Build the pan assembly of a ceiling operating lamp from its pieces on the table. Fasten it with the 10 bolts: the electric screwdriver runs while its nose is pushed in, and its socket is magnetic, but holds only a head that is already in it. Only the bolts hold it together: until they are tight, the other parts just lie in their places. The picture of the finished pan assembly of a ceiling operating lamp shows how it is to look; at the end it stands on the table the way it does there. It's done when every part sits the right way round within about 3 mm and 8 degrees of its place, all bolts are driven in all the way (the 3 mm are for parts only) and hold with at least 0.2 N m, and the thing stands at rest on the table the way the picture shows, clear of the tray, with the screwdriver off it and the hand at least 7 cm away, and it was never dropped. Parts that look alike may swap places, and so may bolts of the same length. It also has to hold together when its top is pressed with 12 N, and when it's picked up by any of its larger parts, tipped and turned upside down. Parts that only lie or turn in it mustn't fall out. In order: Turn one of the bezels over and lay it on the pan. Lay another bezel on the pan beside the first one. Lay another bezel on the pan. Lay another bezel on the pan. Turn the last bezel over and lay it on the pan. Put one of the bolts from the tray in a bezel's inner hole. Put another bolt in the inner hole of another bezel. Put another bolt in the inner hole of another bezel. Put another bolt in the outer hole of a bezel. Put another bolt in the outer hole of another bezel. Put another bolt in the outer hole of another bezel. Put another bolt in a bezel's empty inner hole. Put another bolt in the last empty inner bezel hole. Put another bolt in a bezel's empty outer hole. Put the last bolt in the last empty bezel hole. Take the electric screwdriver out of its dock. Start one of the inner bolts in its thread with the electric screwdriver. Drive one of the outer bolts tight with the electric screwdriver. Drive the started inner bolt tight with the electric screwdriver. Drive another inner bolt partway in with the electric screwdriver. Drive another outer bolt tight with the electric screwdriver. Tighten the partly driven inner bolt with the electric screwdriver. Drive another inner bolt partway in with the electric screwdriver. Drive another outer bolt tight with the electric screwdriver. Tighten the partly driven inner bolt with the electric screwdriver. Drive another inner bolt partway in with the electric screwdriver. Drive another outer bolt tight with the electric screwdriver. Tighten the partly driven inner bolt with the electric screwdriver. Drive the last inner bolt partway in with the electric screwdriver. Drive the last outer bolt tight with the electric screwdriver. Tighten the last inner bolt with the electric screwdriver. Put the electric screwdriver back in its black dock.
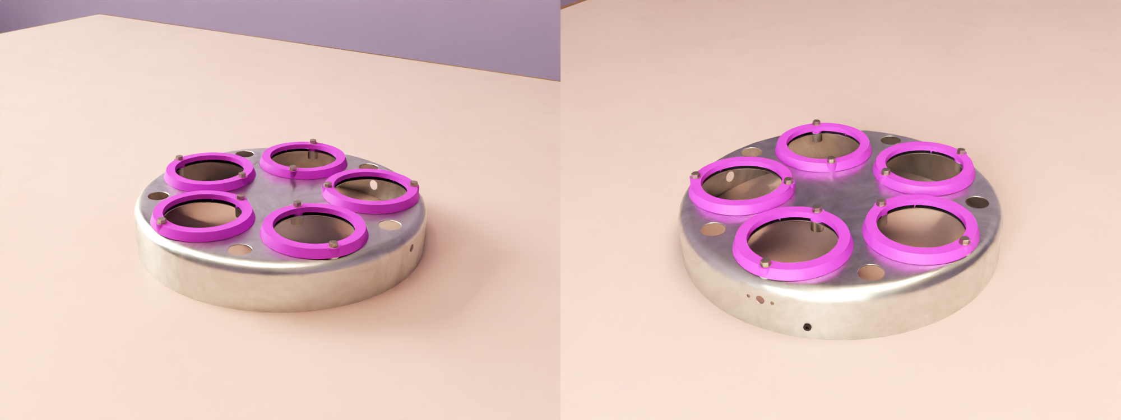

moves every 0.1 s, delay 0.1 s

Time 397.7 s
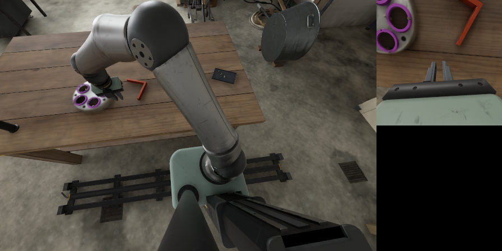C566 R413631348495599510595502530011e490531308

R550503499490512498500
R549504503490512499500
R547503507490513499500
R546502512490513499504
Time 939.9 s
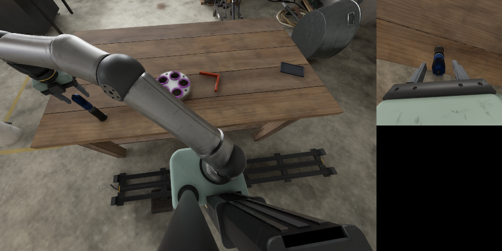C566 R378611334499600500588501548066e465551305

R499469500
R498477500
R499487499
R500494499
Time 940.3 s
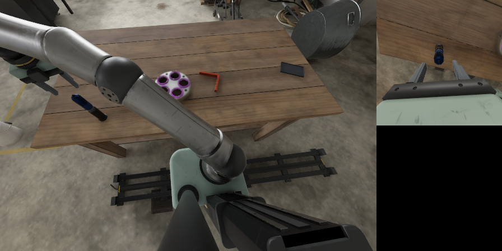C566 R377596334499600500588501548066e463553304

hold
hold
hold
hold
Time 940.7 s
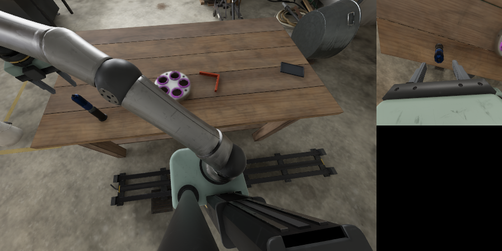C566 R377596333499600500588501548066e463553304

hold
hold
hold
hold
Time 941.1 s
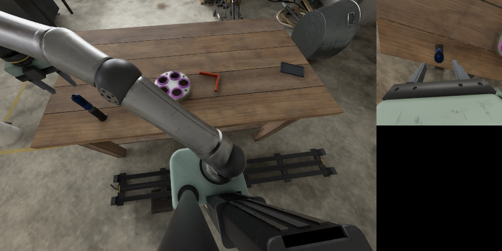C566 R377596333499600500588501548066e463553304

hold
hold
hold
hold
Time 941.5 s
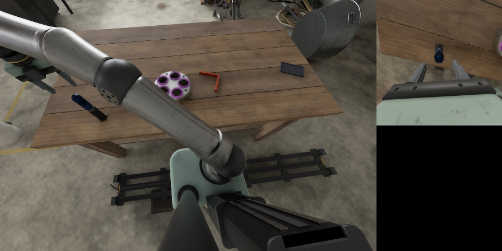C566 R377596333499600500588501548066e463553304

done
